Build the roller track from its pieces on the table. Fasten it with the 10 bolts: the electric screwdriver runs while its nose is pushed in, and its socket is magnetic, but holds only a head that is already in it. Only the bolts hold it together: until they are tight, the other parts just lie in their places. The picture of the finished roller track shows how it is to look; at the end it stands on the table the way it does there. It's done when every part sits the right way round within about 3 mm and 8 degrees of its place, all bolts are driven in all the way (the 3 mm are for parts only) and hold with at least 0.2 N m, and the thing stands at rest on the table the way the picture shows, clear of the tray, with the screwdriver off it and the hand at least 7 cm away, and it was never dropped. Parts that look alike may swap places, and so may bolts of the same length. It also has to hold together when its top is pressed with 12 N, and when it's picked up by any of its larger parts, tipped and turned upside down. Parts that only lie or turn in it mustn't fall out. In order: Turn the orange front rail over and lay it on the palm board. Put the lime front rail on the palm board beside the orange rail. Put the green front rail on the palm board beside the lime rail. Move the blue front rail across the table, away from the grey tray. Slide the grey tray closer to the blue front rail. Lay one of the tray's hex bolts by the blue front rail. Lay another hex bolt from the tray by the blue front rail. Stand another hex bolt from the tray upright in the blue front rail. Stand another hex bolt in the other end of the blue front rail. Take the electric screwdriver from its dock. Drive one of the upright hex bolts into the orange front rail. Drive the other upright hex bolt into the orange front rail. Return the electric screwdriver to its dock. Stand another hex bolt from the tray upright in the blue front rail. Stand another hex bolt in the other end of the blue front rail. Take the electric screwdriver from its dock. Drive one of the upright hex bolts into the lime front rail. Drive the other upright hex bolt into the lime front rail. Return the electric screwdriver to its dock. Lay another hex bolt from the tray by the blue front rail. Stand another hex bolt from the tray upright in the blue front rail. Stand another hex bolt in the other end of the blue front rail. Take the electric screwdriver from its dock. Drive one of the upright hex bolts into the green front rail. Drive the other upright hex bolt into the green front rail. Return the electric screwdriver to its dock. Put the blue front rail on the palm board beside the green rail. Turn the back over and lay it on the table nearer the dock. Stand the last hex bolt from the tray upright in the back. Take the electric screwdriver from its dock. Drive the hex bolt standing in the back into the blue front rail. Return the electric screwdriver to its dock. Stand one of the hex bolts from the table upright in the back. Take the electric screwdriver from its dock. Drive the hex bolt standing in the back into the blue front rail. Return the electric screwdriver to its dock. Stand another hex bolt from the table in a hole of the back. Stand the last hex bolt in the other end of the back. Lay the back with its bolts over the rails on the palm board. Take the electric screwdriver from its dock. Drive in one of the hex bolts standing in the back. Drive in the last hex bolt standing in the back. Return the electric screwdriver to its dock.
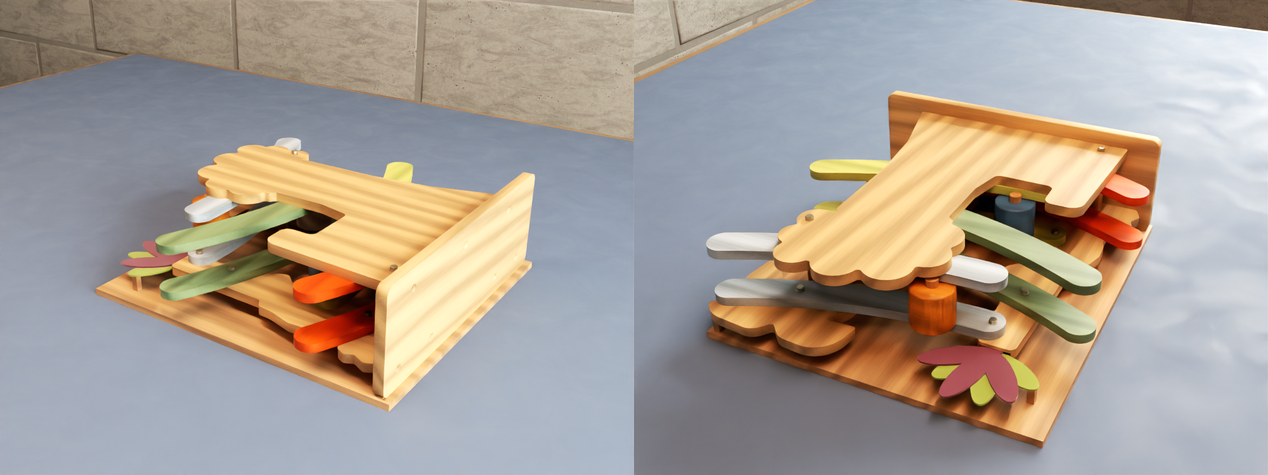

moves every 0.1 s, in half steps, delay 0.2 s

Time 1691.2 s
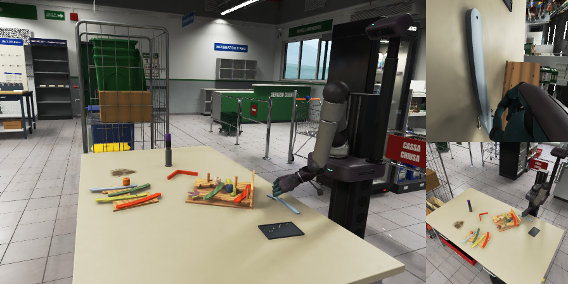C513 R580637584457567560420502440000t517541606i519554608m506545565r490542558l479541553e627515553

R503502499522500517500
R506502499521500516500
R504502498517500514500
R503502499512500510500
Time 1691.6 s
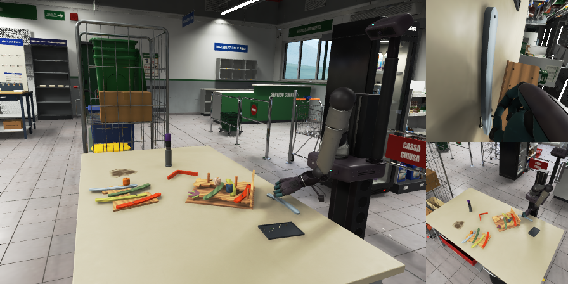C513 R580638584451555567420502440000t517541606i519554608m506545565r490542558l479541553e631522546

R502502501508500505500
hold
R502500501502500501500
hold
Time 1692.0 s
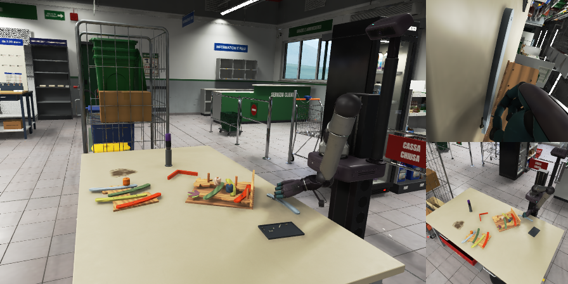C513 R580638584448547571420502440000t517541606i519554608m506545565r490542558l479541553e633525543

hold
hold
hold
hold
hold
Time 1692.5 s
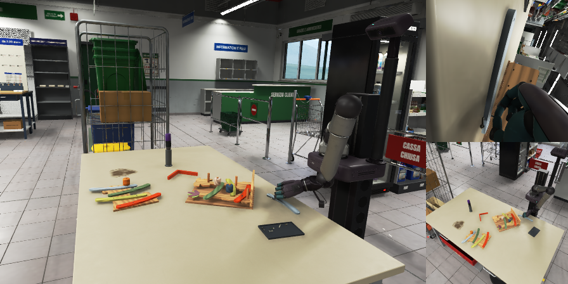C513 R580638584448547571420502440000t517541606i519554608m506545565r490542558l479541553e634525543

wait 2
R501500503
R501502503
R502504504498498499500
R501504503
R499504504
hold
R498500503
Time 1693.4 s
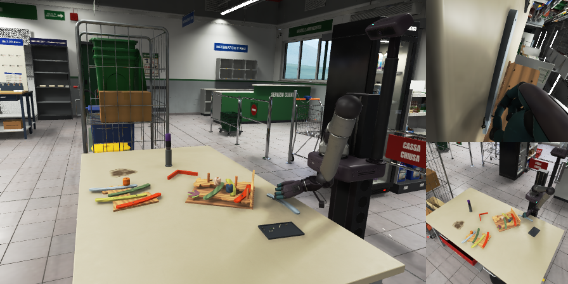C513 R580638584447547571420502439000t517541606i519554608m506545565r490542558l479541553e633526542

hold
R498500503
R499500502501500503500
R501500503504500505500
